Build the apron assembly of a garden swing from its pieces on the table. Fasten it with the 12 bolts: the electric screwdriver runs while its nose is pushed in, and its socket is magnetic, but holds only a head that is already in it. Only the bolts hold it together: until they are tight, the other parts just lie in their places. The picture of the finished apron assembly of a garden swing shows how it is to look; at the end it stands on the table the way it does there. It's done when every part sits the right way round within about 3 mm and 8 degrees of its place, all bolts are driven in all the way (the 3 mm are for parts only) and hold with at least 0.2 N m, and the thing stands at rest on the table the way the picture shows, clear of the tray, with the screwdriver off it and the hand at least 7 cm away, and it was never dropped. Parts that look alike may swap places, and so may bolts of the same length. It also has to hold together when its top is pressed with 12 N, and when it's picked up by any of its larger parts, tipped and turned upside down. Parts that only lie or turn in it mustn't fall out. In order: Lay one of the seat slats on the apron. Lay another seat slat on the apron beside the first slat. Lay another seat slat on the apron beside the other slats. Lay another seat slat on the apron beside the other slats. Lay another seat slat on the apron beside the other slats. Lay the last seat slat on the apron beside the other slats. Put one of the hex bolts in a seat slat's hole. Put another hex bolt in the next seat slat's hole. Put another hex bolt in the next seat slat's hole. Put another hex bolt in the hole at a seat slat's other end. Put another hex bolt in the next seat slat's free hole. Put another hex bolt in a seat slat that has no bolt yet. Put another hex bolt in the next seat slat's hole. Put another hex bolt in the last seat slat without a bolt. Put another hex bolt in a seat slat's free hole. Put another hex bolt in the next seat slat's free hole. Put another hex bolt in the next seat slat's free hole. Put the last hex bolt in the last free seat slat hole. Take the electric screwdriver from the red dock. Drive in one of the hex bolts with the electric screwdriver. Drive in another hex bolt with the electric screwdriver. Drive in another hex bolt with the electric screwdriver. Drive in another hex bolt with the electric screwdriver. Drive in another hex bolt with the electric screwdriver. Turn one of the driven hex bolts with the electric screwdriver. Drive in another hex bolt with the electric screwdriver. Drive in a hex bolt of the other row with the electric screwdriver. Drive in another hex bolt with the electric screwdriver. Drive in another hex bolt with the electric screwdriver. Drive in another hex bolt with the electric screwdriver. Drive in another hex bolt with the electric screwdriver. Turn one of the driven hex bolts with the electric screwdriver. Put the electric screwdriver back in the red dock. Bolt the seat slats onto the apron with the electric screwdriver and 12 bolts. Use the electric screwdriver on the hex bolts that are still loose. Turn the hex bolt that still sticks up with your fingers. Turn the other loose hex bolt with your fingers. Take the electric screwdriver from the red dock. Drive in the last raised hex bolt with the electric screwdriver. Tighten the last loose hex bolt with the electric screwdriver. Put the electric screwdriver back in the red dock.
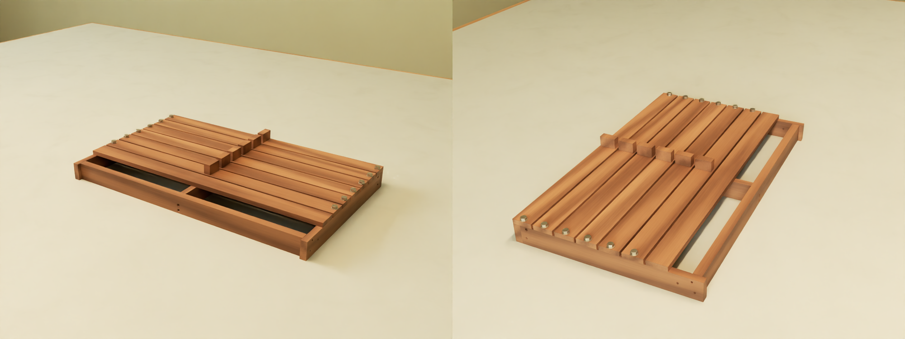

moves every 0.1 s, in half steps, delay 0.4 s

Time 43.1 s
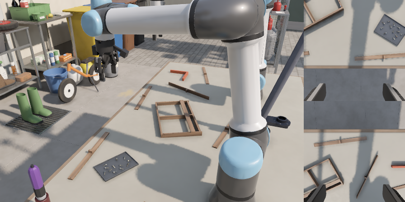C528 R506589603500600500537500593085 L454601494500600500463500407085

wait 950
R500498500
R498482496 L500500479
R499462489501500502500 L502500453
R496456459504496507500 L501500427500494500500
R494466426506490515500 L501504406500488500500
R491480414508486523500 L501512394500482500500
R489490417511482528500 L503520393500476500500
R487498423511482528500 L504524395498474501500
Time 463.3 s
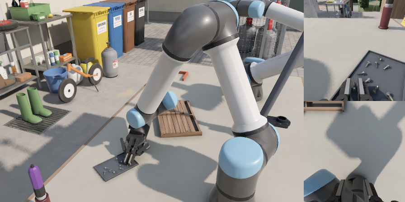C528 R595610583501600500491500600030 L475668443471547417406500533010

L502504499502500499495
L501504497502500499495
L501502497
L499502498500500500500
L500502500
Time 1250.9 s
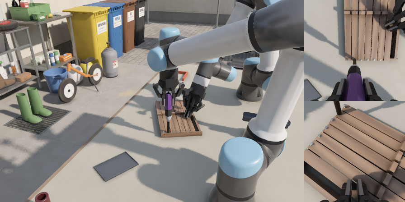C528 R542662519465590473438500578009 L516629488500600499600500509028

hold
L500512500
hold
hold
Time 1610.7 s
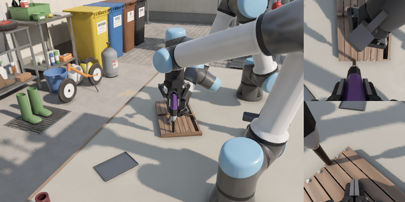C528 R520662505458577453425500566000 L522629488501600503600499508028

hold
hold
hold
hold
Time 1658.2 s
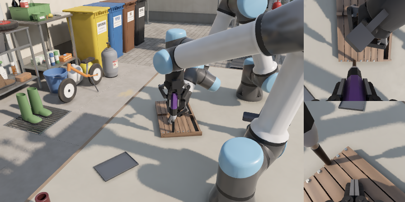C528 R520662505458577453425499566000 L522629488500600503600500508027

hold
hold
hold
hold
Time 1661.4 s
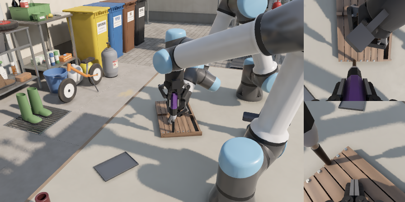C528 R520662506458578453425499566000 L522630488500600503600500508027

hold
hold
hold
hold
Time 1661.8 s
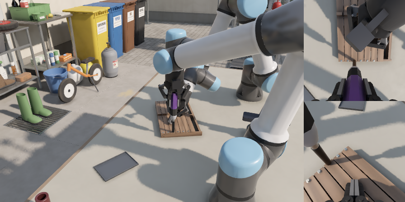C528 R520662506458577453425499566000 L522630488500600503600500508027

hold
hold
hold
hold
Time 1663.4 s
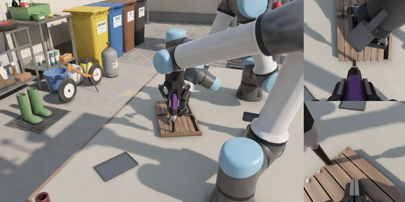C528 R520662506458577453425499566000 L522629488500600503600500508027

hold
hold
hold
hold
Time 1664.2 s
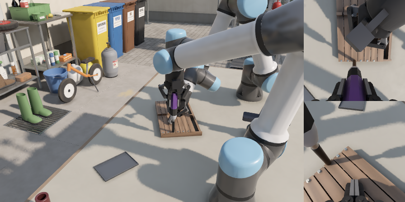C528 R520662506458577453425499566000 L522629488500600503600500508027

hold
hold
hold
hold
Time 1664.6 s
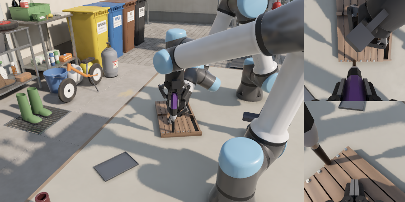C528 R520662506458577453425499566000 L522630488500600503600500508027

hold
hold
hold
hold
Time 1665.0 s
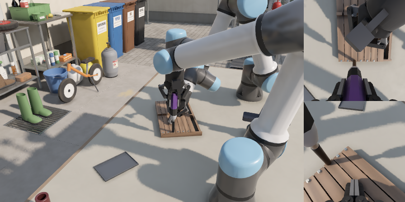C528 R520662506458577453425499566000 L522629488500600503600500508027

hold
hold
hold
hold
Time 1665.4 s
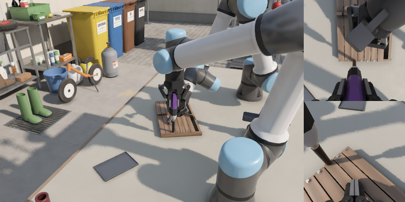C528 R520662506458577453425499566000 L522630488500600503600500508027

hold
hold
hold
hold
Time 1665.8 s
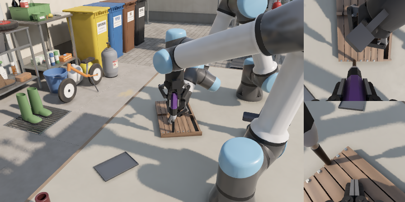C528 R520662506458578453425499566000 L522629488500600503600499508027

hold
hold
hold
hold
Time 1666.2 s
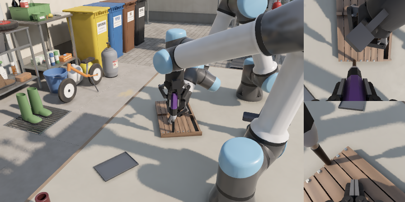C528 R520662506458578453425499566000 L522629488500600503600500508027

hold
hold
hold
hold
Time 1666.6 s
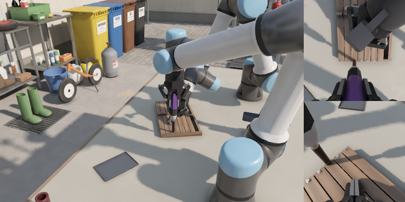C528 R520662506458577453425499566000 L522629488500600503600499508027

hold
hold
hold
hold
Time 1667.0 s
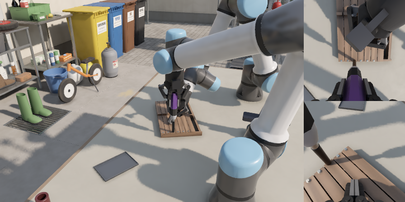C528 R520662506458578453425499566000 L522629488500600503600500508027

hold
hold
hold
hold
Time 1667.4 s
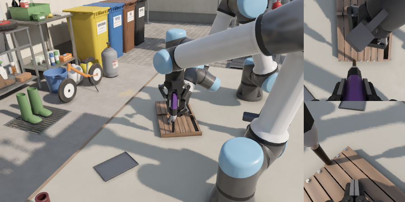C528 R520662506458578453425499566000 L522629488500600503600500508027

hold
hold
hold
hold
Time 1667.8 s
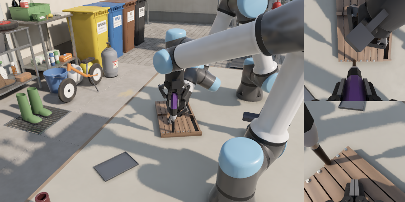C528 R520662506458578453425499566000 L522630488500600503600500508027

hold
hold
hold
hold
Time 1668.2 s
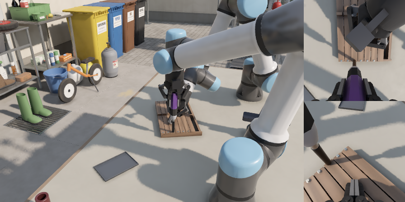C528 R520662506458578453425499566000 L522630488500600503600500508027

hold
hold
hold
hold
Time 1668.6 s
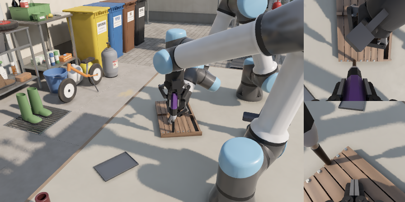C528 R520662506458577453425499566000 L522629488500600503600500508027

hold
hold
hold
hold
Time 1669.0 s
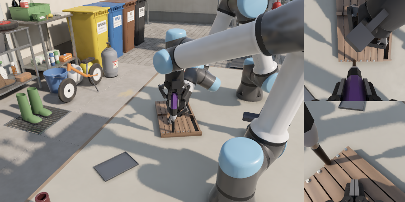C528 R520662506458578453425499566000 L522630488500600503600499508027

hold
hold
hold
hold
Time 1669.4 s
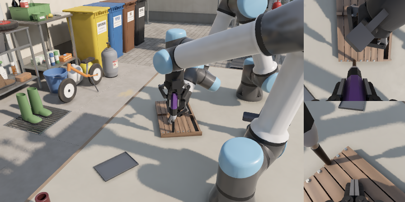C528 R520662506458578453425499566000 L522629488500600503600500508027

hold
hold
hold
hold
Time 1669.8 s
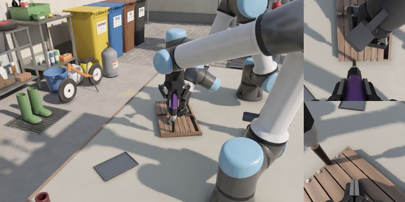C528 R520662506458578453425499566000 L522629488500600503600499508027

hold
hold
hold
hold
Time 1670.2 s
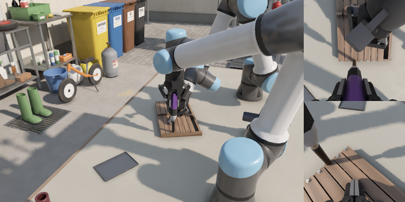C528 R520662506458578453425499566000 L522629488500600503600500508027

hold
hold
hold
hold
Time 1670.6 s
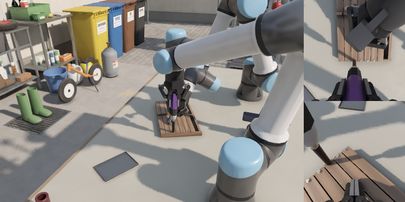C528 R520662506458577453425499566000 L522630488500600503600500508027

hold
hold
hold
hold
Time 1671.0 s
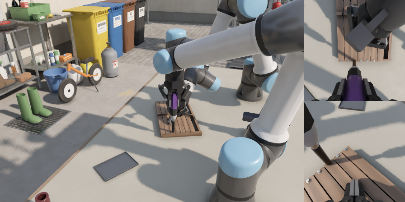C528 R520662506458577453425499566000 L522629488500600503600500508027

hold
hold
hold
hold
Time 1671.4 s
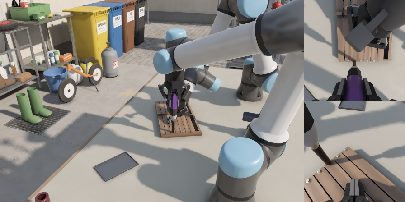C528 R520662506458577453425499566000 L522630488500600503600500508027

hold
hold
hold
hold
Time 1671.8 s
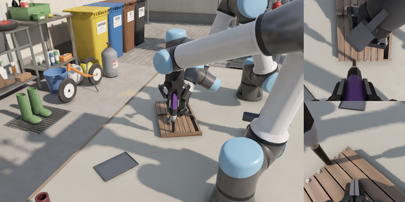C528 R520662506458578453425499566000 L522629488500600503600500508027

hold
hold
hold
hold
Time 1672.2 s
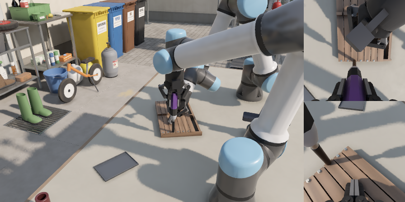C528 R520662506458578453425499566000 L522629488500600503600499508027

hold
hold
hold
hold
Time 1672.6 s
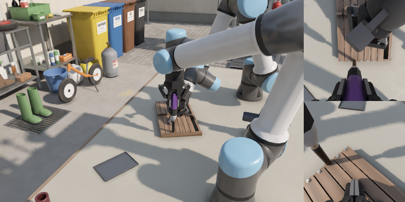C528 R520662506458578453425499566000 L522629488500600503600499508027

hold
hold
hold
hold
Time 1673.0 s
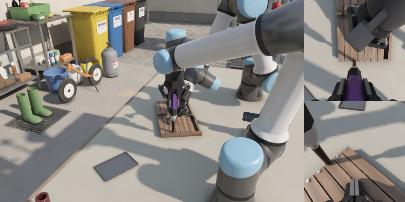C528 R520662506458577453425499566000 L522630488500600503600500508027

hold
hold
hold
hold
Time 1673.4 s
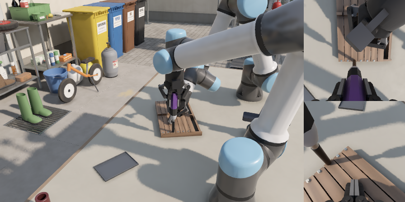C528 R520662506458577453425499566000 L522630488500600503600500508027

hold
hold
hold
hold
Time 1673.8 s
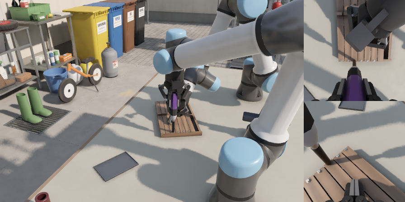C528 R520662506458577453425499566000 L522629488500600503600500508027

hold
hold
hold
hold
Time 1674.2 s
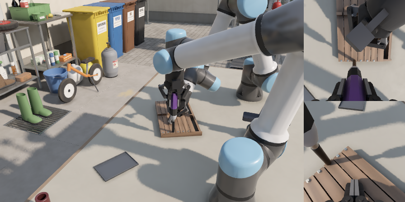C528 R520662506458578453425499566000 L522630488500600503600500508027

hold
hold
hold
hold
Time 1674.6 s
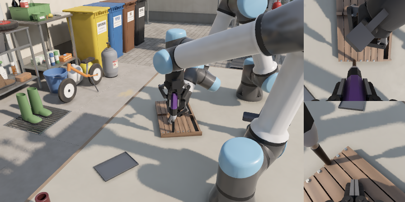C528 R520662506458578453425499566000 L522630488500600503600499508027

hold
hold
hold
hold
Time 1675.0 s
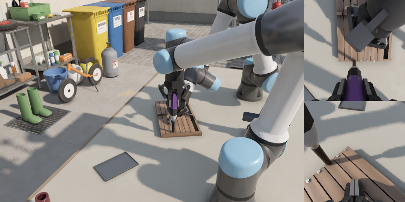C528 R520662506458578453425499566000 L522629488500600503600500508027

hold
hold
hold
hold
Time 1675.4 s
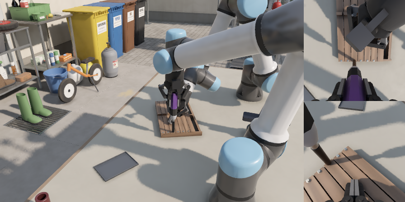C528 R520662506458578453425499566000 L522629488500600503600499508027

hold
hold
hold
hold
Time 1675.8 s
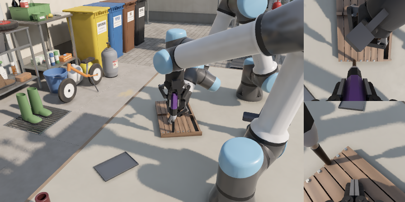C528 R520662506458577453425499566000 L522630488500600503600500508027

hold
hold
hold
hold
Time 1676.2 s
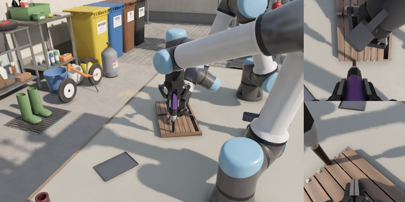C528 R520662506458578453425499566000 L522629488500600503600500508027

hold
hold
hold
hold
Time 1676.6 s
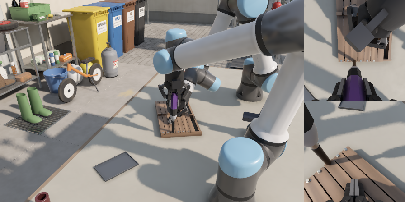C528 R520662506458578453425499566000 L522629488500600503600500508027

hold
hold
hold
hold
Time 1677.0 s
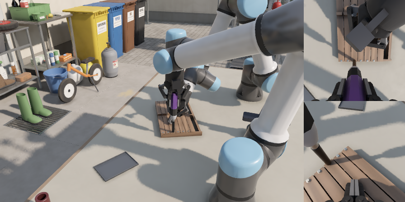C528 R520662506458578453425499566000 L522629488500600503600500508027

hold
hold
hold
hold
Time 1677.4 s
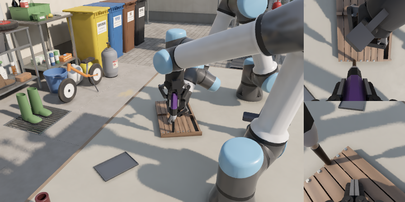C528 R520662506458578453425499566000 L522630488500600503600500508027

hold
hold
hold
hold
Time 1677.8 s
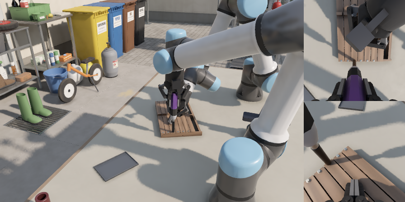C528 R520662506458578453425499566000 L522629488500600503600500508027

hold
hold
hold
hold
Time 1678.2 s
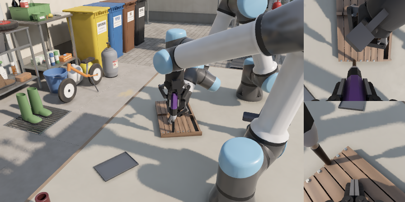C528 R520662506458578453425499566000 L522630488500600503600500508027

hold
hold
hold
hold
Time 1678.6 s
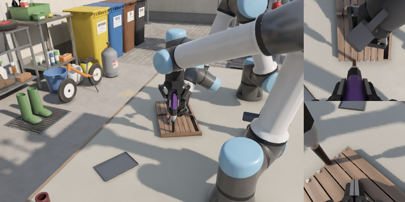C528 R520662506458578453425499566000 L522630488500600503600500508027

hold
hold
hold
hold
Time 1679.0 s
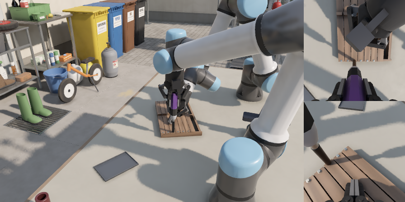C528 R520662506458577453425499566000 L522629488500600502600500508027

hold
hold
hold
hold
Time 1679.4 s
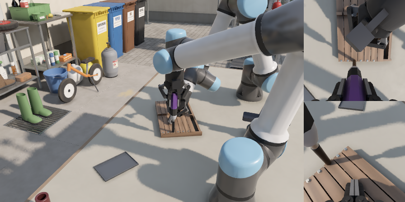C528 R520662506458578453425499566000 L522629488500600503600500508027

hold
hold
hold
hold
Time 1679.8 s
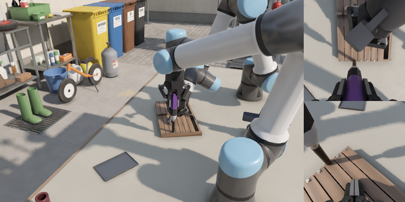C528 R520662506458578453425499566000 L522629488500600503600500508027

hold
hold
hold
hold
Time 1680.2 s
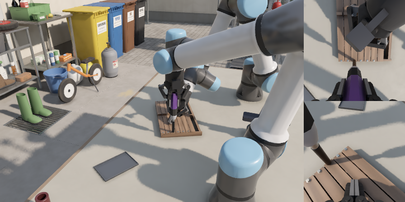C528 R520662506458578453425499566000 L522629488500600502600499508027

hold
hold
hold
hold
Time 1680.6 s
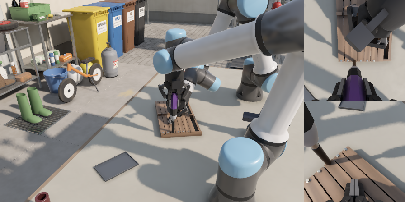C528 R520662506458578453425499566000 L522630488500600503600499508027

hold
hold
hold
hold
